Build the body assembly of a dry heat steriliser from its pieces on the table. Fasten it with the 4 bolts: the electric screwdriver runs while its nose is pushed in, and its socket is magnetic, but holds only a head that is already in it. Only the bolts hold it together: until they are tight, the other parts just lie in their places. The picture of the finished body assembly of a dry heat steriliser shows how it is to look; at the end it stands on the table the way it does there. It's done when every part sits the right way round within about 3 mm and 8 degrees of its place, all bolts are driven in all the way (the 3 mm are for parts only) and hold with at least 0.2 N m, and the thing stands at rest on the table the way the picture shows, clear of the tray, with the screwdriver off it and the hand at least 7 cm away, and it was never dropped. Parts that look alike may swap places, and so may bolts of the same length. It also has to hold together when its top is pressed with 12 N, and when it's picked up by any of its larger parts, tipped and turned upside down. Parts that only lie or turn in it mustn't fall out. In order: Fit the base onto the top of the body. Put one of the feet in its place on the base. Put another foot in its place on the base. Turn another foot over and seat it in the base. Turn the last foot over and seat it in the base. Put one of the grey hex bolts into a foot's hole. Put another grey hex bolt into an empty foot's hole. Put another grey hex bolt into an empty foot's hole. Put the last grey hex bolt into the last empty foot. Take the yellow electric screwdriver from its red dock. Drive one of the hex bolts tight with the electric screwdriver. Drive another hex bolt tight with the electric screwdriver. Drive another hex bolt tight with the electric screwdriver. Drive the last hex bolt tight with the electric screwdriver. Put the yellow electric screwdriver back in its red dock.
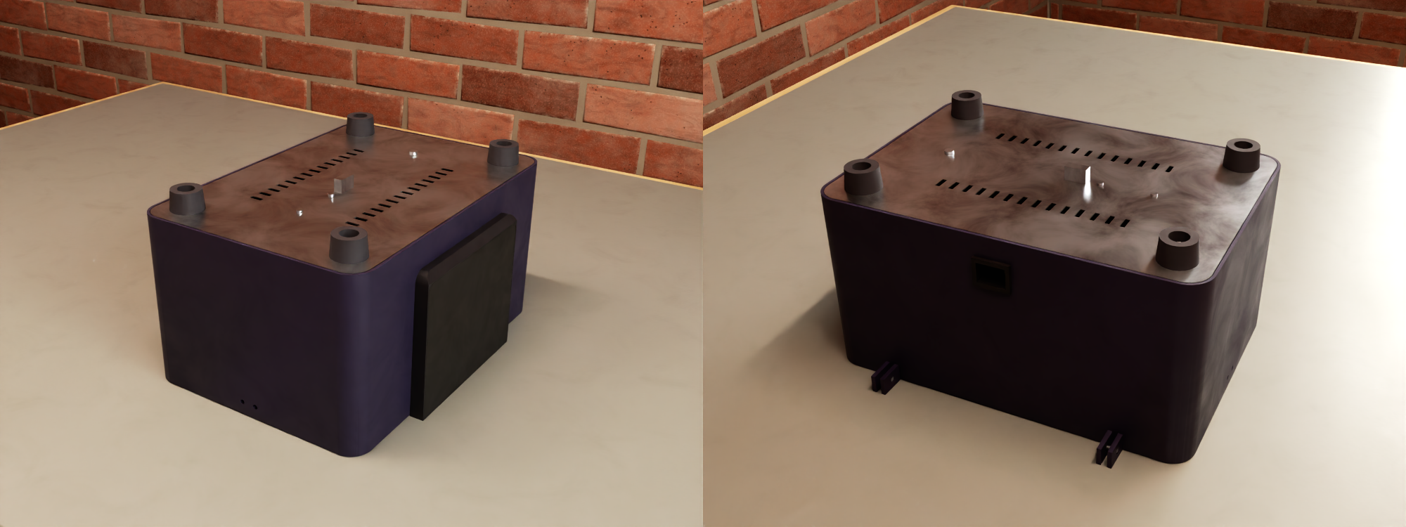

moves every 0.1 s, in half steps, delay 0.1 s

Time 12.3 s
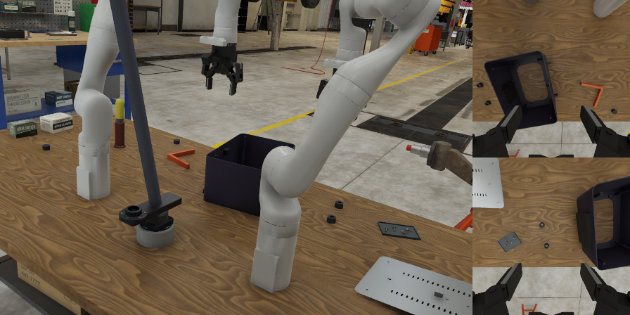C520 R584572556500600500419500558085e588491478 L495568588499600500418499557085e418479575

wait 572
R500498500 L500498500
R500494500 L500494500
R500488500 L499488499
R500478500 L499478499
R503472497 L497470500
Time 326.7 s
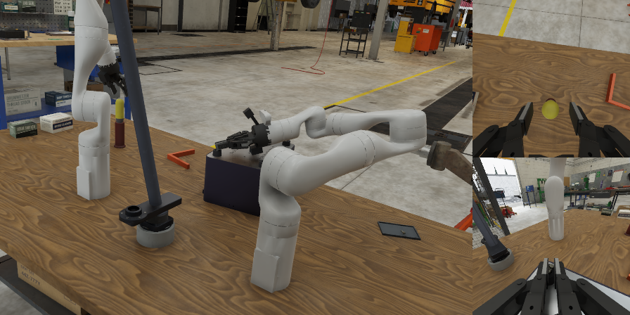C520 R498606568405528483485509598008e624568523 L394596673523587545590499456057e400479580

hold
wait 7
R499506501
R499504501
R499500501
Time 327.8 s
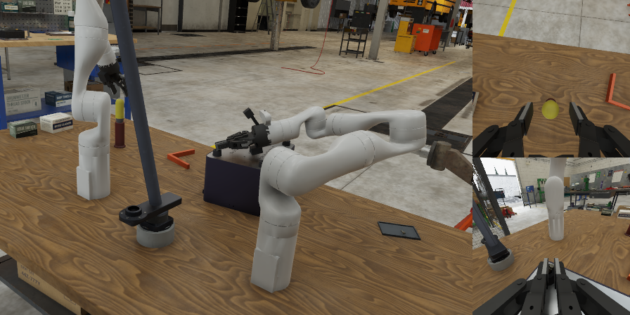C520 R498606568405527483485509599008e624568523 L394596673523587545590499456057e400479580

R497494500
R497486500
R500482500
R501484501
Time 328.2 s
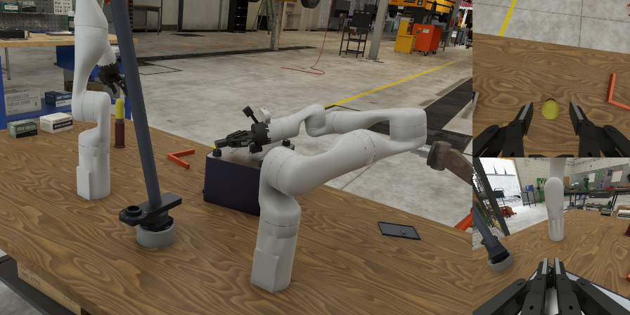C520 R498603569405528484485509599008e624566523 L394596673523587545590499456057e400479580

R501488501
hold
R500496500
hold
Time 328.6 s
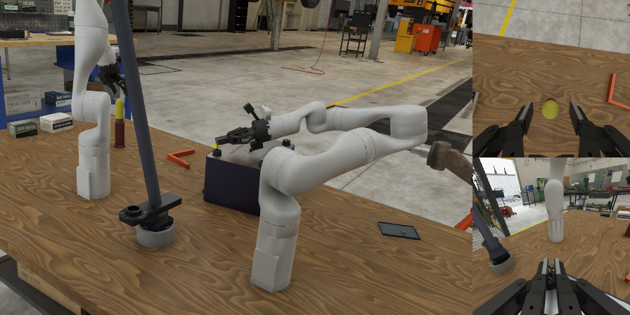C520 R498602569405528484485509599008e624565522 L394596673523587545590499456057e400479580

hold
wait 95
R499500499503500500500
R500500497508498499500
R501498496516498500500
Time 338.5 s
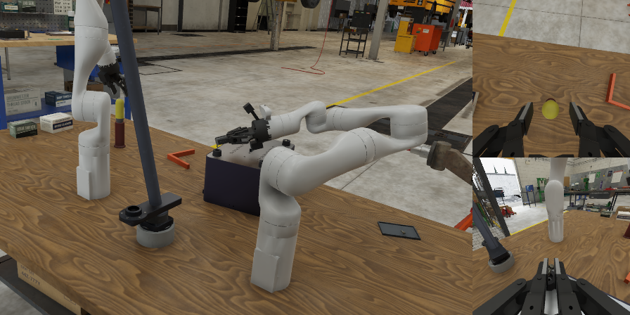C520 R498602568406528484485506599008e624565522 L394596673523587545590499456057e400479580

R503498497518498500500
R501498496518498500500
R500498494517496499500
R500498497514498499500
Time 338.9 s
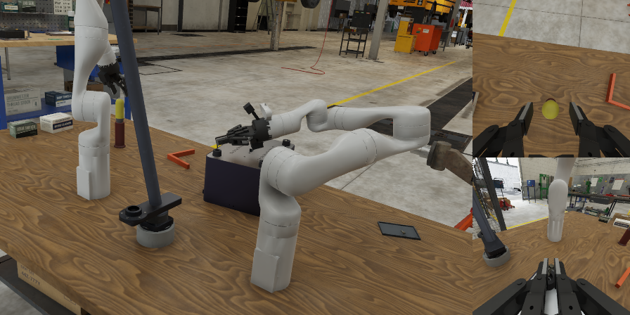C520 R498601567406531486483493598008e625565520 L394596673523587545590499456057e400479580

R499498499508498499500
hold
R501500499
hold
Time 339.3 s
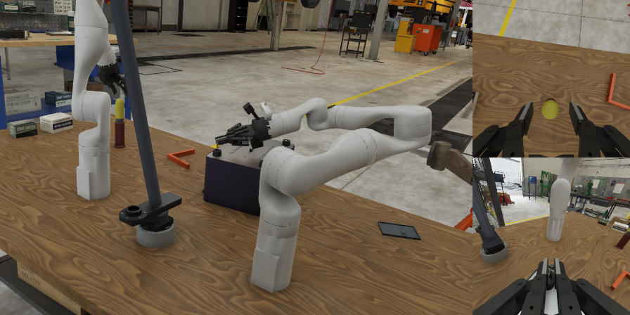C520 R498601567406531486482489598008e625565520 L394596673523587545590499456057e400479580

hold
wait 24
R500502500
R499506501
R499512501
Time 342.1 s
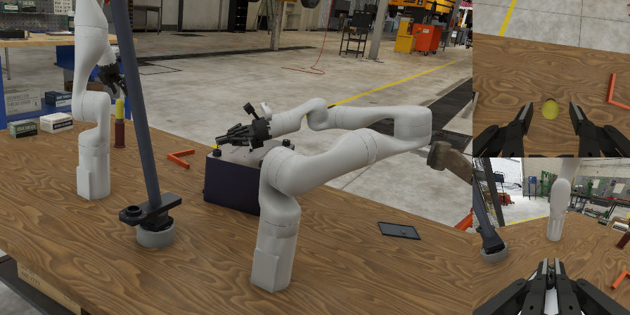C520 R498601567406532486482489598008e625565520 L394596673523587545590499456057e400479580

R499514501
R500514500
R500512500
R499510499
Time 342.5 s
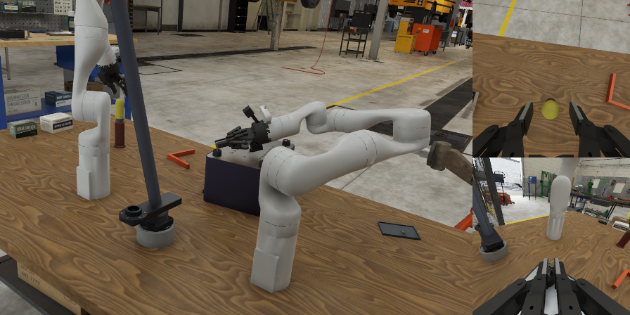C520 R498604567406531486482489598008e625567520 L394596673523587545590499456057e400479580

R499506501
R499504501
R500502500
R501502499
hold
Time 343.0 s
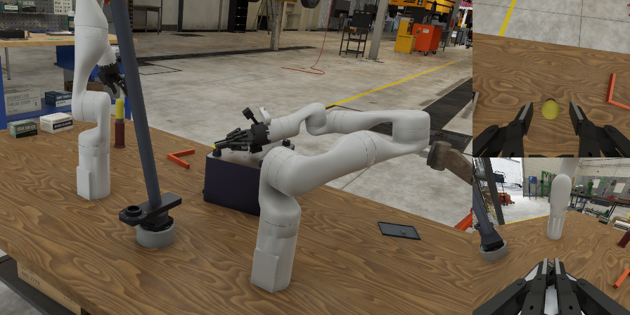C520 R498605567406531486482489598008e625568521 L394596673523587545590499456057e400479580

R503500500
R501500501
R500500503
R497500500
